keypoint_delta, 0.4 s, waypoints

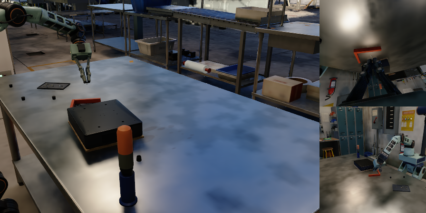R -352 428 1387, 26 71 -65, 92 2 39, 6. Base. Camera 532, 0 38 92, 100 1 0

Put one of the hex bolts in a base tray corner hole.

R545513446541448472529448471
